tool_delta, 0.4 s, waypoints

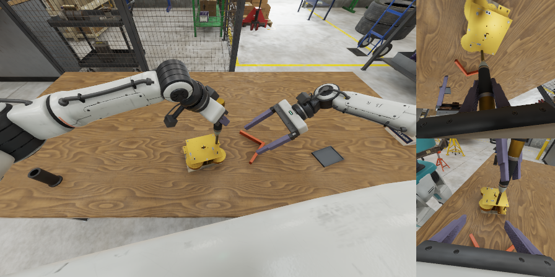R 177 448 327, -75 64 -16, -21 0 98, 110. L 48 368 354, 44 81 39, -67 0 74, 32. Base. Head -12 54. Camera 577, 0 81 59, 100 0 0

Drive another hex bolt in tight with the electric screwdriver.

R499500500500500500500 L505501504501501500490 B500500500
